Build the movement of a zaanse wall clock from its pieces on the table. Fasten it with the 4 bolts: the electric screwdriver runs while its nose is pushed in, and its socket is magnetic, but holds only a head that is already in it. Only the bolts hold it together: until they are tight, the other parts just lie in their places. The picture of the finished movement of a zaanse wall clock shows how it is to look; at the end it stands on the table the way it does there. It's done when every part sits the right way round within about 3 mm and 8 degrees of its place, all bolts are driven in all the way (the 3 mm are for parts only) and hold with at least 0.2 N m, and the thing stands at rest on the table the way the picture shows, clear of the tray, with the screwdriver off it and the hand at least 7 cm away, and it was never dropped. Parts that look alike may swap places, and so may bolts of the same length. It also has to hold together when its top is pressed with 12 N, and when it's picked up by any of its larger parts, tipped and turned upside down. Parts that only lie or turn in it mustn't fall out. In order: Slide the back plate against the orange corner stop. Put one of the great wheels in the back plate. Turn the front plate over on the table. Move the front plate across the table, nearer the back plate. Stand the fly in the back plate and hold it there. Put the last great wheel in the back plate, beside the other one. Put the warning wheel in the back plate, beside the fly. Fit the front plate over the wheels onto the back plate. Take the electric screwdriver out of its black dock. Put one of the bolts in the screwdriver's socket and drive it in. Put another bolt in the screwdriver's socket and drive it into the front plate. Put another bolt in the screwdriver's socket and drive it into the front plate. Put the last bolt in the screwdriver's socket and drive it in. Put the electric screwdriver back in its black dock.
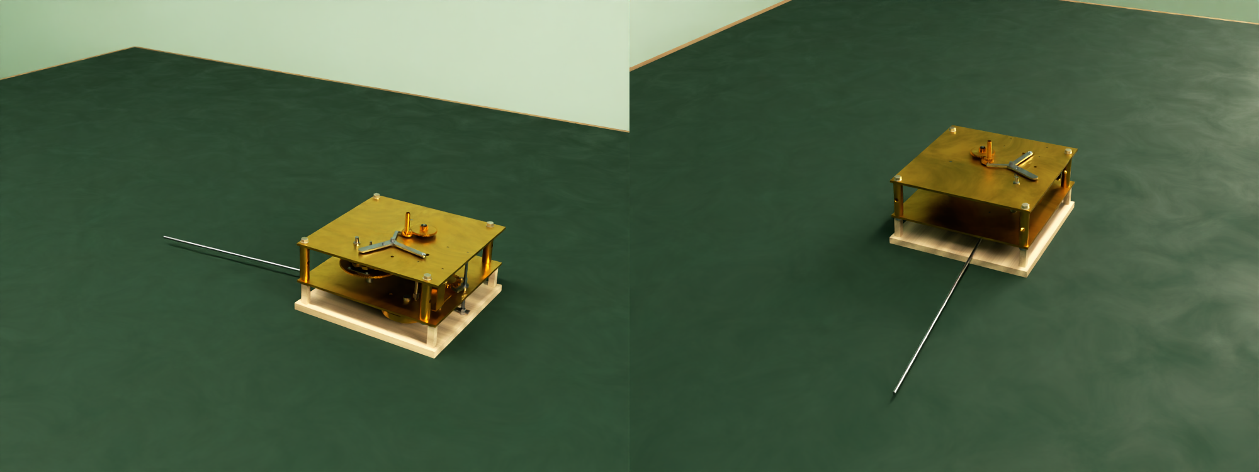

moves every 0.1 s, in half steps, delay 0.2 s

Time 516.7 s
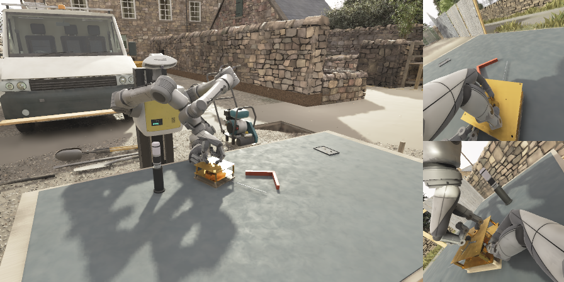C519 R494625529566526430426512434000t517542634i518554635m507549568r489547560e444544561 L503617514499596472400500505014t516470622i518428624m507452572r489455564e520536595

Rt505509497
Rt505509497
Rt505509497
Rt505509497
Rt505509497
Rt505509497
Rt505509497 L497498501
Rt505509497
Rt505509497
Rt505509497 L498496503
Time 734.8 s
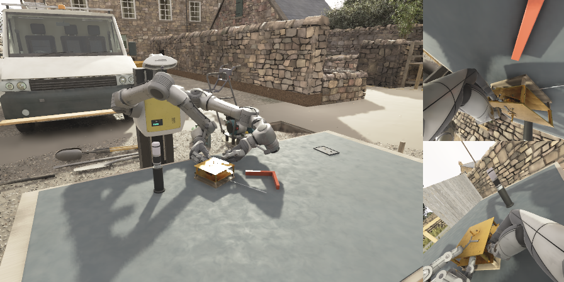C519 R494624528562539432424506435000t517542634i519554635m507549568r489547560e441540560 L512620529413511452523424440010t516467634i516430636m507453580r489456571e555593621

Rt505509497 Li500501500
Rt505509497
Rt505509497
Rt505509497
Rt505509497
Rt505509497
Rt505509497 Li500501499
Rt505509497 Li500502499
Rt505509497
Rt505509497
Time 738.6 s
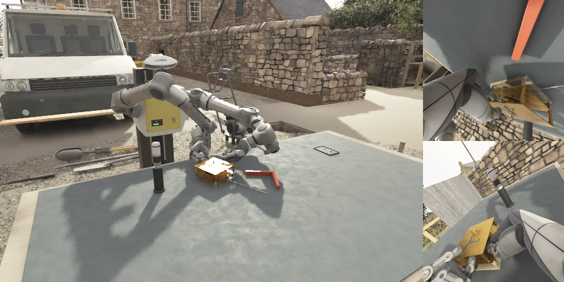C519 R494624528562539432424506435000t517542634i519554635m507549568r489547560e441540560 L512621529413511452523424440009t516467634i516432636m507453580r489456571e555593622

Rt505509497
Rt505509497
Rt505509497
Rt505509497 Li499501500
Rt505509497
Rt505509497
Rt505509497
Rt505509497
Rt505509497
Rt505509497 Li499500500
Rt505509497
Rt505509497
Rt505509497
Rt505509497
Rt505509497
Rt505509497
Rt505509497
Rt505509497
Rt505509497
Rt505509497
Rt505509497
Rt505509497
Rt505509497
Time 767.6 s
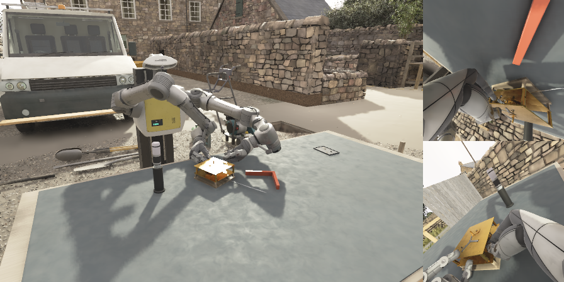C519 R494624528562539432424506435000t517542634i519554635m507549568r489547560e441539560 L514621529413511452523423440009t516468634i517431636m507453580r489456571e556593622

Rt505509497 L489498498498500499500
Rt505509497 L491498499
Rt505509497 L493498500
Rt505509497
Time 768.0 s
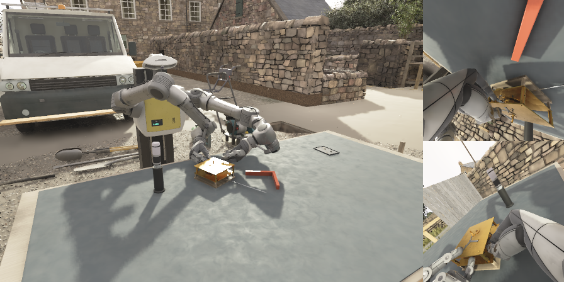C519 R494624528562539432424506435000t517542634i519554635m507549568r489547560e441539560 L513621529413512453522423440009t516468634i517431636m507453580r489456571e555592622

Rt505509497
Rt505509497
Rt505509497
Rt505509497
Rt505509497
Rt505509497
Rt505509497
Rt505509497
Rt505509497
Rt505509497
Rt505509497
Rt505509497
Rt505509497
Rt505509497
Rt505509497
Rt505509497
Rt505509497
Rt505509497
Rt505509497
Rt505509497
Rt505509497
Rt505509497
Rt505509497
Rt505509497
Rt505509497
Rt505509497
Rt505509497
Rt505509497
Rt505509497
Rt505509497
Rt505509497
Rt505509497
Rt505509497
Rt505509497
Rt505509497
Rt505509497
Rt505509497
Rt505509497
Rt505509497
Rt505509497
Rt505509497
Rt505509497
Rt505509497
Rt505509497
Rt505509497 L494498501
Rt505509497
Rt505509497
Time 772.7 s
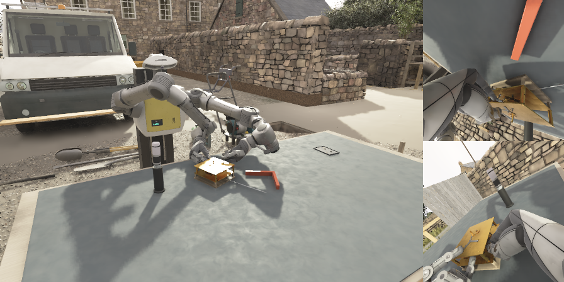C519 R494624528562539432424506435000t517542634i519554635m507549568r489547560e441539560 L512621529413512453522423440009t516468634i517431636m507453580r489456571e555593622

Rt505509497
Rt505509497
Rt505509497
Rt505509497
Rt505509497
Rt505509497
Rt505509497
Rt505509497
Rt505509497
Rt505509497
Rt505509497
Rt505509497
Rt505509497
Rt505509497
Rt505509497
Rt505509497
Rt505509497
Rt505509497
Rt505509497
Rt505509497
Rt505509497
Rt505509497
Rt505509497
Rt505509497
Rt505509497
Rt505509497
Rt505509497
Rt505509497
Rt505509497
Rt505509497
Rt505509497
Rt505509497
Rt505509497
Rt505509497
Rt505509497
Rt505509497
Rt505509497
Rt505509497
Rt505509497
Rt505509497
Rt505509497
Rt505509497
Rt505509497
Rt505509497
Rt505509497
Rt505509497
Rt505509497
Rt505509497
Rt505509497
Rt505509497
Rt505509497
Rt505509497
Rt505509497
Rt505509497
Rt505509497
Rt505509497
Rt505509497
Rt505509497
Rt505509497
Rt505509497
Rt505509497
Rt505509497
Rt505509497
Rt505509497
Rt505509497
Rt505509497
Rt505509497
Rt505509497
Rt505509497
Rt505509497
Rt505509497
Rt505509497
Rt505509497
Rt505509497
Rt505509497
Rt505509497 L494496501
Rt505509497
Rt505509497 L497498501
Rt505509497
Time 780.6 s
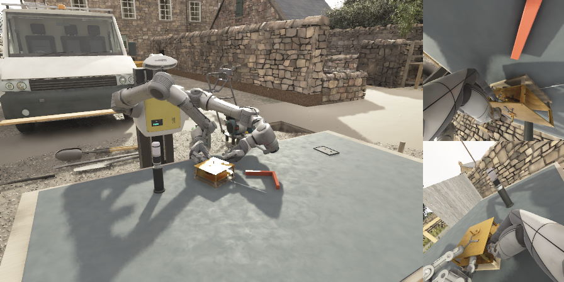C519 R494624528562539432424506435000t517542634i519554635m507549568r489547560e441539560 L512621529413512453522423440009t516468634i517431636m507453580r489456571e555593622

Rt505509497
Rt505509497
Rt505509497
Rt505509497 Li499501499
Rt505509497
Rt505509497
Rt505509497
Rt505509497 Li499500500
Rt505509497
Rt505509497
Rt505509497 Li499500500
Rt505509497
Rt505509497
Rt505509497
Rt505509497 Li499500500
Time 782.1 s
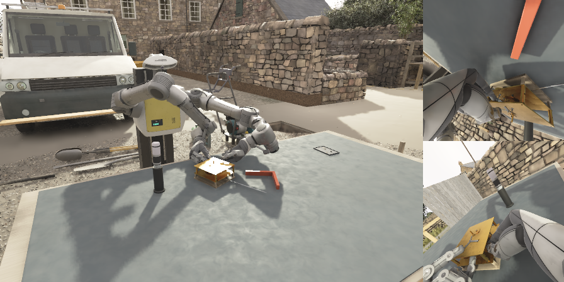C519 R494624528562539432424506435000t517542634i519554635m507549568r489547560e441539560 L512621528413512453522423440009t516468634i516431636m507453580r489456571e555593622

Rt505509497
Rt505509497
Rt505509497
Rt505509497
Rt505509497
Rt505509497
Rt505509497
Rt505509497
Rt505509497
Rt505509497
Rt505509497
Rt505509497
Rt505509497
Rt505509497
Rt505509497
Rt505509497
Rt505509497 Li499499501
Rt505509497
Rt505509497
Rt505509497 Li500501500
Rt505509497 Li500501499
Rt505509497
Rt505509497
Rt505509497
Rt505509497
Rt505509497
Rt505509497
Rt505509497
Rt505509497
Rt505509497
Rt505509497 Li500501500
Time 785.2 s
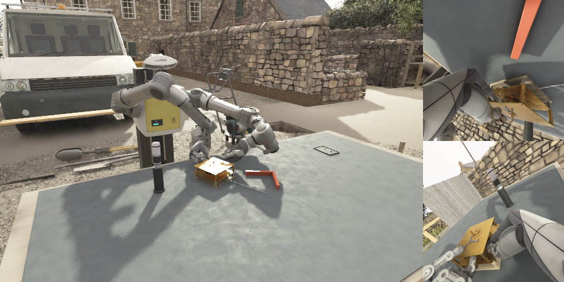C519 R494624528562539432424506435000t517542634i519554635m507549568r489547560e441539560 L512621528413512453522423440009t516467634i516431636m507453580r489456571e555593622

Rt505509497
Rt505509497
Rt505509497
Rt505509497
Rt505509497
Rt505509497
Rt505509497
Rt505509497 Li499500499
Rt505509497
Rt505509497
Rt505509497
Rt505509497 Li500499500
Rt505509497 Li500499501
Rt505509497
Rt505509497
Rt505509497
Rt505509497
Rt505509497
Rt505509497
Rt505509497
Rt505509497 Li499501499
Rt505509497
Rt505509497 L494498501
Rt505509497
Rt505509497 Li499500500
Rt505509497 Li499499501
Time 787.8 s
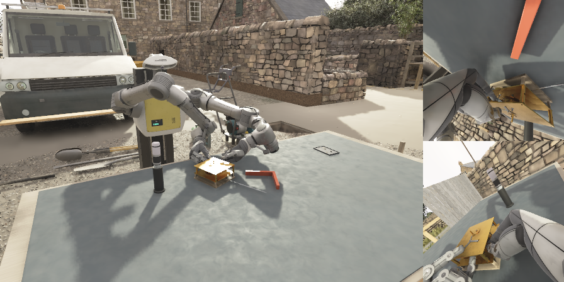C519 R494624528562539432424506435000t517542634i519554635m507549568r489547560e441539560 L512621528413512453522423440009t516468634i516432635m507453580r489456571e555593622

Rt505509497
Rt505509497
Rt505509497 L497496501
Rt505509497
Rt505509497
Rt505509497
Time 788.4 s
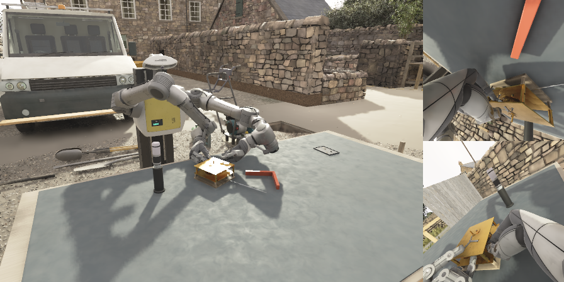C519 R494624528562539432424506435000t517542634i519554635m507549568r489547560e441539560 L512621528413512453522423440009t516468634i516431636m507453580r489456571e555593622

Rt505509497
Rt505509497
Rt505509497 Li500501499
Rt505509497
Rt505509497
Rt505509497
Rt505509497
Rt505509497
Rt505509497 Li499500500
Rt505509497
Rt505509497
Rt505509497 Li499500500
Rt505509497
Rt505509497
Rt505509497
Rt505509497
Rt505509497
Rt505509497
Rt505509497
Rt505509497 Li499500501
Rt505509497
Rt505509497
Rt505509497
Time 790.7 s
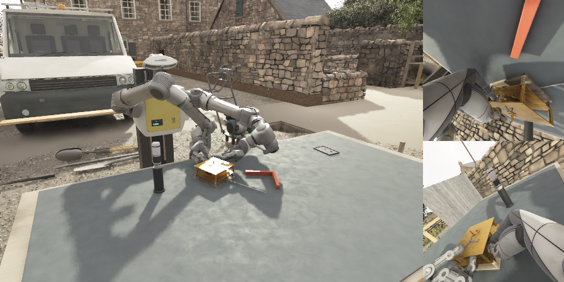C519 R494624528562539432424506435000t517542634i519554635m507549568r489547560e441539560 L511621528413512453522423440009t516468634i516431636m507453580r489456571e555593621

Rt505509497 Li500500499
Rt505509497
Rt505509497
Rt505509497
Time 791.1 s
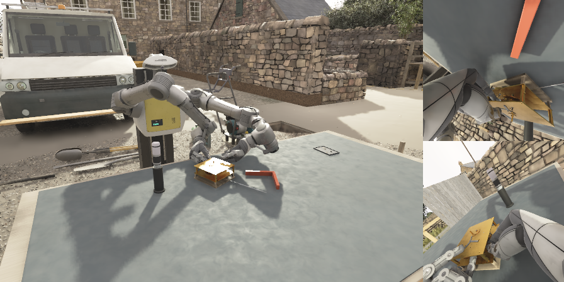C519 R494624528562539432424506435000t517542634i519554635m507549568r489547560e441539560 L511621528413512453522423440009t516468634i516432636m507453580r489456571e555593621

Rt505509497
Rt505509497
Rt505509497
Rt505509497
Rt505509497
Rt505509497
Rt505509497
Rt505509497
Rt505509497
Rt505509497
Rt505509497
Rt505509497
Rt505509497
Rt505509497
Rt505509497
Rt505509497
Rt505509497
Rt505509497
Rt505509497
Rt505509497
Rt505509497
Rt505509497
Rt505509497
Rt505509497
Rt505509497
Rt505509497
Rt505509497
Rt505509497
Rt505509497
Rt505509497
Rt505509497
Rt505509497
Rt505509497
Rt505509497
Rt505509497
Rt505509497
Rt505509497
Rt505509497
Rt505509497
Rt505509497
Rt505509497
Rt505509497
Rt505509497
Rt505509497
Rt505509497
Rt505509497
Rt505509497
Rt505509497
Rt505509497
Rt505509497
Rt505509497
Rt505509497
Rt505509497
Rt505509497
Rt505509497
Rt505509497
Rt505509497
Rt505509497
Rt505509497
Rt505509497
Rt505509497
Rt505509497
Rt505509497
Rt505509497
Rt505509497
Rt505509497
Rt505509497
Rt505509497
Rt505509497
Rt505509497
Rt505509497
Rt505509497
Rt505509497
Rt505509497
Rt505509497
Rt505509497
Rt505509497
Rt505509497
Rt505509497
Rt505509497
Rt505509497
Rt505509497
Rt505509497
Rt505509497
Rt505509497
Rt505509497
Rt505509497
Rt505509497
Rt505509497
Rt505509497
Rt505509497
Rt505509497
Rt505509497
Rt505509497
Rt505509497
Rt505509497
Rt505509497
Rt505509497
Rt505509497
Rt505509497
Rt505509497
Rt505509497
Rt505509497
Rt505509497
Rt505509497
Rt505509497
Rt505509497
Rt505509497
Rt505509497
Rt505509497
Rt505509497
Rt505509497
Rt505509497
Rt505509497
Rt505509497
Rt505509497
Rt505509497
Rt505509497
Rt505509497
Rt505509497
Rt505509497
Rt505509497
Rt505509497
Rt505509497
Rt505509497
Rt505509497
Rt505509497
Rt505509497
Rt505509497
Rt505509497
Rt505509497
Rt505509497
Rt505509497
Rt505509497
Rt505509497
Rt505509497
Rt505509497
Rt505509497
Rt505509497
Rt505509497
Rt505509497
Rt505509497
Rt505509497
Rt505509497
Rt505509497
Rt505509497
Rt505509497
Rt505509497
Rt505509497
Rt505509497
Rt505509497
Rt505509497
Rt505509497
Rt505509497
Rt505509497
Rt505509497
Rt505509497
Rt505509497
Rt505509497
Rt505509497
Rt505509497
Rt505509497
Rt505509497
Rt505509497
Rt505509497
Rt505509497
Rt505509497
Rt505509497
Rt505509497
Rt505509497
Rt505509497
Rt505509497
Rt505509497
Rt505509497
Rt505509497
Rt505509497
Rt505509497
Rt505509497
Rt505509497
Rt505509497
Rt505509497
Rt505509497
Rt505509497
Rt505509497
Rt505509497
Rt505509497
Rt505509497
Rt505509497
Rt505509497
Rt505509497
Rt505509497
Rt505509497
Rt505509497
Rt505509497
Rt505509497
Rt505509497
Rt505509497
Rt505509497
Rt505509497
Rt505509497
Rt505509497
Rt505509497 L499498502
Rt505509497 L502498504
Rt505509497 L504498505
Rt505509497 L504498505
Rt505509497 L507498504
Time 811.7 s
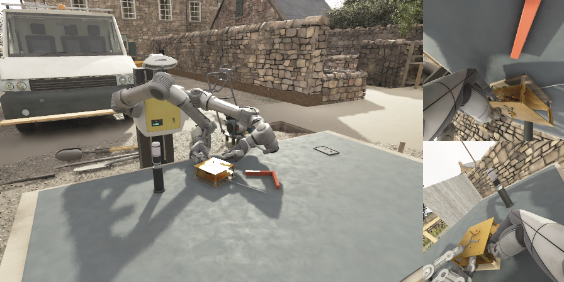C519 R494624528562539432424506435000t517542634i519554635m507549568r489547560e441539560 L512621529413512453522423440009t516468634i516432635m507453580r489456571e555593622

Rt505509497 L510498507
Rt505509497 L508498506
Rt505509497 L505496503
Rt505509497
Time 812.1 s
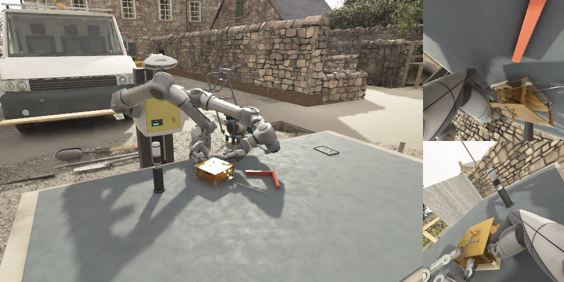C519 R494624528562539432424506435000t517542634i519554635m507549568r489547560e441539560 L514621529413512453522423440009t516468634i516432635m507453580r489456571e556593622

Rt505509497
Rt505509497
Rt505509497
Rt505509497
Rt505509497
Rt505509497
Rt505509497
Rt505509497
Rt505509497
Rt505509497
Rt505509497
Rt505509497
Rt505509497
Rt505509497
Rt505509497
Rt505509497
Rt505509497
Rt505509497
Rt505509497
Rt505509497
Rt505509497
Rt505509497
Rt505509497
Rt505509497
Rt505509497
Rt505509497
Rt505509497
Rt505509497
Rt505509497
Rt505509497
Rt505509497
Rt505509497
Rt505509497
Rt505509497
Rt505509497
Rt505509497
Rt505509497
Rt505509497
Rt505509497
Rt505509497
Rt505509497
Rt505509497
Rt505509497
Rt505509497
Rt505509497
Rt505509497
Rt505509497
Rt505509497
Rt505509497
Rt505509497
Rt505509497
Rt505509497
Rt505509497
Rt505509497
Rt505509497
Rt505509497
Rt505509497
Rt505509497
Rt505509497
Rt505509497
Rt505509497
Rt505509497
Rt505509497
Rt505509497
Rt505509497
Rt505509497
Rt505509497
Rt505509497
Rt505509497
Rt505509497
Rt505509497
Rt505509497
Rt505509497
Rt505509497
Rt505509497
Rt505509497
Rt505509497
Rt505509497
Rt505509497
Rt505509497
Rt505509497
Rt505509497
Rt505509497
Rt505509497
Rt505509497
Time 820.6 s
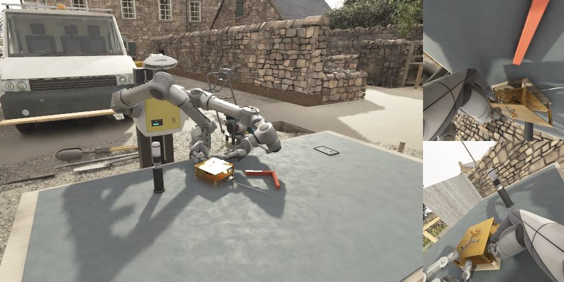C519 R494624528562539432424506435000t517542634i519554635m507549568r489547560e441539560 L515621530413512453522423440009t516468634i516432635m507453580r489456571e556592623

Rt505509497
Rt505509497
Rt505509497
Rt505509497
Rt505509497
Rt505509497
Rt505509497
Rt505508497i501490496
Rt504506498i500492497
Rt503505499i500494498
Rt503504499i501495498m500500501 L496498502
Rt503504499m500500502r500499501
Rt503503499i501496499r500499502
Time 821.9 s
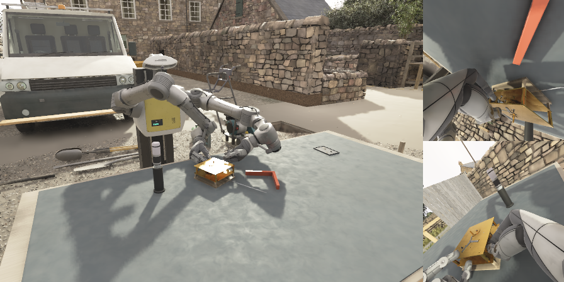C519 R494624528562539432424506435000t517542634i518554635m507549568r489547560e441539560 L515620530413512453522423440009t516468634i516432635m507453580r489456571e556592623

R499498502501500498500t502504499i500498499m500499503
Rt503504499r500499502
Rt502504499m500499502r500499502
Rt502503499i500499499
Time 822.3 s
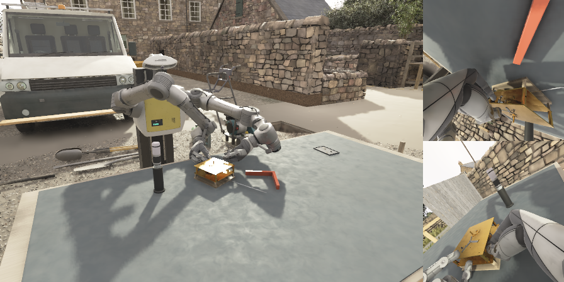C519 R494624528562539432424506435000t517541634i519553635m507548570r489546562e441539560 L515621530413512453522423440009t516468634i516432635m507453580r489456571e556592623

Rt501502500r500501500
Rt500501500i500501500m500500499r500501499
Rt500499500
Ri500502501r500500499
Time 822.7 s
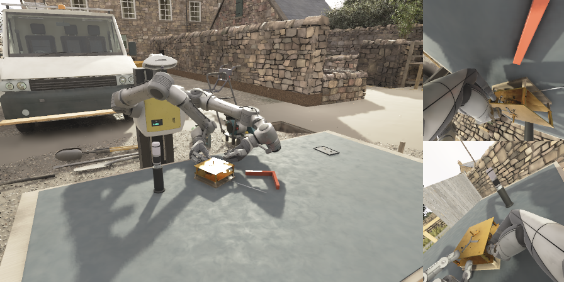C519 R494624529562539432424507435000t517540634i518553635m507547572r489545564e441539560 L515621530413512453522423440009t516468634i516432635m507453580r489456571e556592623

Rt500499500
Rt500499499i499504501
Rt499495500i498507501m500500502r500499501
Rt499496500i498511500m500500505r500498505
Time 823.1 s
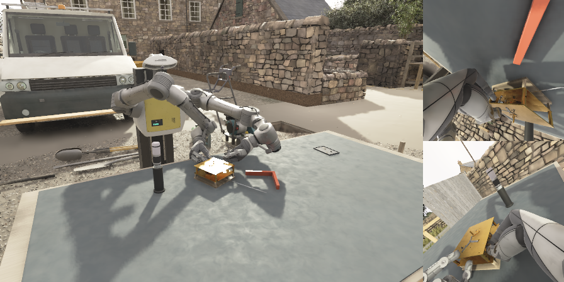C519 R494624529562539432424507435000t517539634i518554635m507547571r489546562e441539560 L515621530413512453522423440009t516468634i516432635m507453580r489456571e556592623

Ri498513499m500500507r500499506
Rt500501500i499506499m500500506r500499506
Ri500501500m500499504r500500504
Rt500503500m500500502
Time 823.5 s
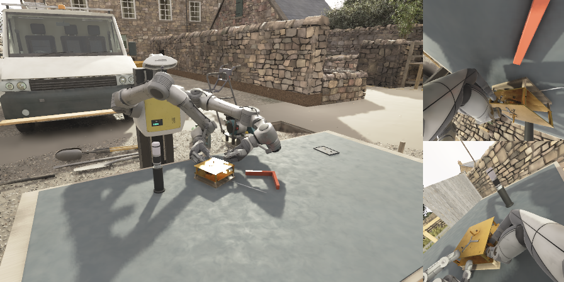C519 R494624529562539432424507435004t516535634i517562636m507547575r489544567e441539560 L515621530413512453522423440009t516468634i516432635m507453580r489456571e556592623

Rt500503500i500498500r500500502
hold
Rm500500501
hold
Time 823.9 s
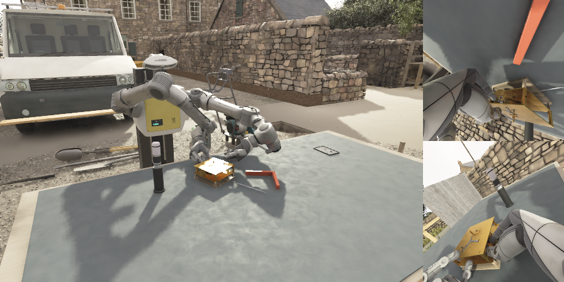C519 R494624529562539432424507435002t516537634i517563636m507547579r489544571e441539560 L515621530413512453522423440009t516468634i516432635m507453580r489456571e556592623

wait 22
R496498502
R493498503
R491498506
R489498509
R488498514
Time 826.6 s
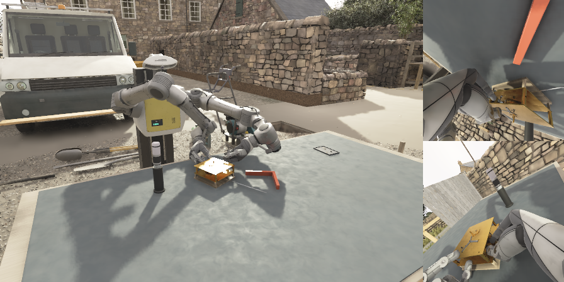C519 R494624529562539432424507435001t516538634i517563636m507547580r489544571e441539560 L515621530413512453522423440009t516468634i516432635m507453580r489456571e556592623

R487498515
R488498514
R492496509
hold
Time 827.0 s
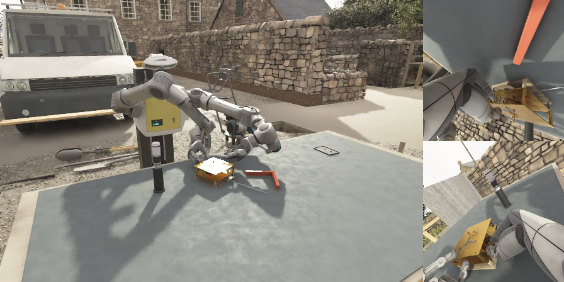C519 R492624531562539432425507435001t516538634i517563636m507547580r489544571e441539560 L515621530413512453522423440009t516468634i516432635m507453580r489456571e556592623

R496498502
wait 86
R499498502
R502500504498496499500i500499500
R506502506494490498500
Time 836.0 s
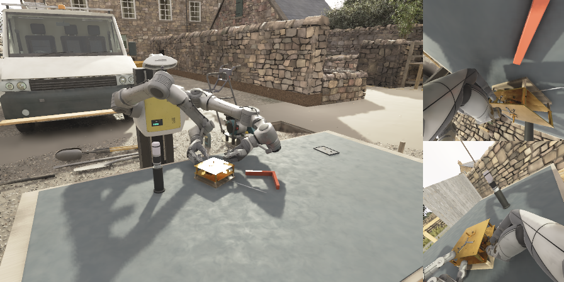C519 R491623532562539432424507435001t516538634i517563636m507547580r489544571e441538561 L515621530413512453522423440009t516468634i516432635m507453580r489456571e556592623

R511504512491482496500t500505499i501495499m500500499r500500499
R515506517489476495500t501511496i502489496m500500497r500500497
R516504516489476495500t502518494i503482493m500500496
R513502506491480496500t502517493i503484493r500500497
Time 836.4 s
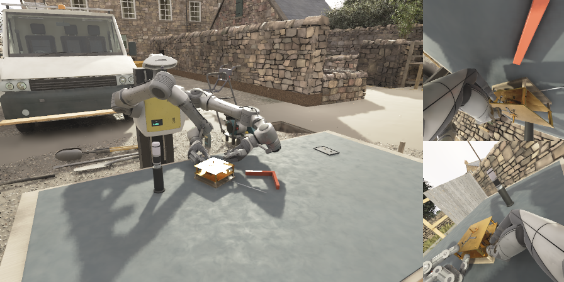C519 R494624534569535437431505428000t517540634i518560635m507547580r489544571e443539562 L515621530413512453522423440009t516468634i516432635m507453580r489456571e556592623

R506500494497486498500t501517493i503484493m500500497r500500497
R501498488498490499500t501516493i503485493m500500497r500500497
R493496486500492500500t501515494i502486493m500500497r500500497 L497498501
R490498486500492500500t501513495i502487494m500500497r500501497
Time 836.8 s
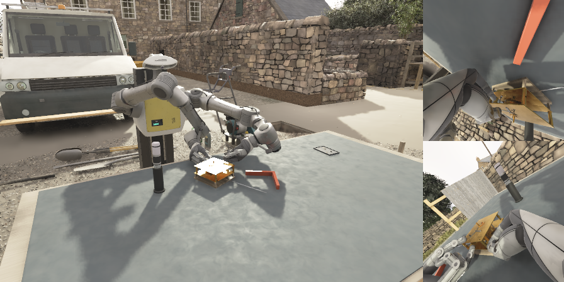C519 R497625535577531445441502419000t518545632i519556634m507547575r489544567e444540564 L515621530413512453522423440009t516468634i516432635m507453580r489456571e556592623

R489498488500490500500t501512496i501488495m500500497r500501497
R489498488500490500500t501512496m500500497r500501497
R490498486500492500500t500511496i501489496m500500497r500501497
R493498488t499495502i499505502m500500503r500499503e484504477
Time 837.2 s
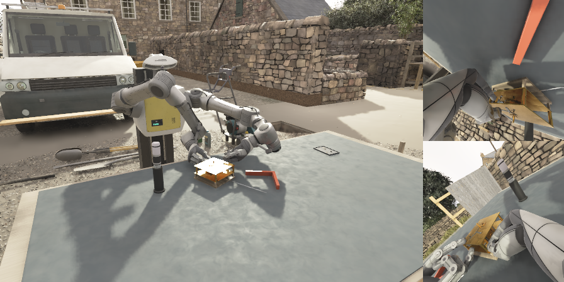C519 R496624532581531450447502415000t518545633i519556634m507547572r489545563e442538562 L515621530413512453522423440009t516468634i516432635m507453580r489456571e556592623

R498498492500498500500m499500510r500498510e483512472
R499498494
R498500496
R499498497
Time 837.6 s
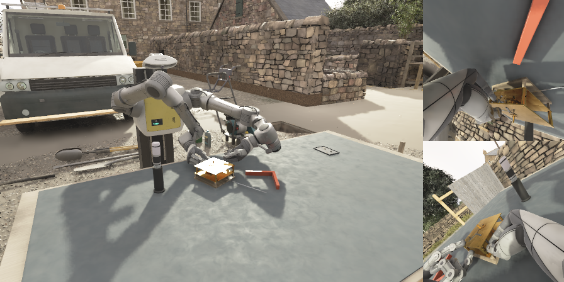C519 R496624530583531453450502414000t517541634i518559635m507547577r489543568e439538558 L515621530413512453522423440009t516468634i516432635m507453580r489456571e556592623

R499498497i499503501
R498498496
hold
hold
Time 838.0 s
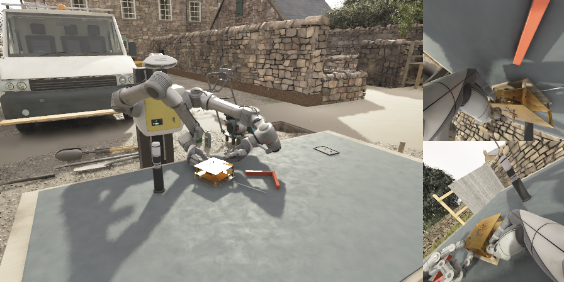C519 R496624529583531453450502414000t517540635i517560636m506547580r489543572e438538557 L515621530413512453522423440009t516468634i516432635m507453580r489456571e556592623

hold
hold
hold
Rt500501499i500502500
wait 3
R496498502i500501500
Rt500505499i500495499m500500499r500500499
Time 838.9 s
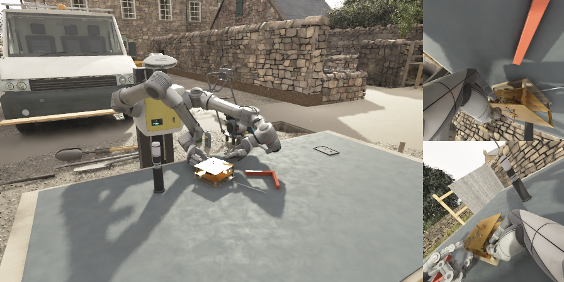C519 R496624529583531453450502414000t517540634i518561635m506547580r489543572e438538557 L515621530413512453522423440009t516468634i516432635m507453580r489456571e556592623

Rt501510497i502490497m501500496r500500497
R496498502t501512496i502488496
R493498503t499498501i499504501m500500501r500500501
R489498505
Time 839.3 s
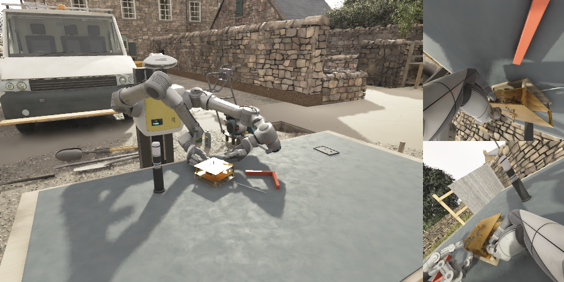C519 R496624529583531453450502414000t517542634i518557634m506547579r489543571e438538557 L515621530413512453522423440009t516468634i516431635m507453580r489456571e556592623

R487498508
R486498510t500499500
R485498512
R485496512
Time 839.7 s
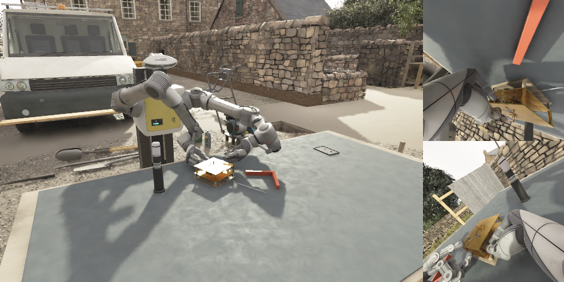C519 R494624530583531453450502414000t517540635i517560635m506547580r489543571e438538557 L515621530413512453522423440009t516468634i516431635m507453580r489456571e556592623

R486496510
R488496507
R492498504
hold
